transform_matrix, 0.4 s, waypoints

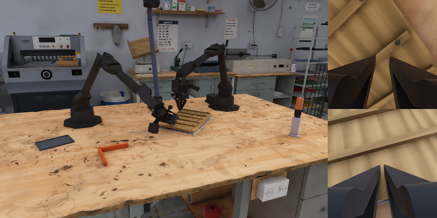R 338 -26 796, -35 65 -67, 88 47 0, 4. L 200 72 829, -1 0 -100, -100 2 1, 14. Camera 1417 -471 1230, -90 33 -29, 34 94 1
right matrix: -0.316 0.883 -0.347 0.338 0.594 0.469 0.654 -0.026 0.740 0.000 -0.672 0.796; gripper: 0.004
left matrix: -0.025 -1.000 -0.013 0.200 -1.000 0.025 0.004 0.072 -0.004 0.013 -1.000 0.829; gripper: 0.014

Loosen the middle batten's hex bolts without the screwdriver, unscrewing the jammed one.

right matrix: -0.316 0.883 -0.348 0.338 0.594 0.470 0.654 -0.026 0.740 0.000 -0.672 0.796
left matrix: 0.128 -0.992 -0.005 0.295 -0.992 -0.128 0.003 0.155 -0.003 0.005 -1.000 0.828; gripper: 0.013
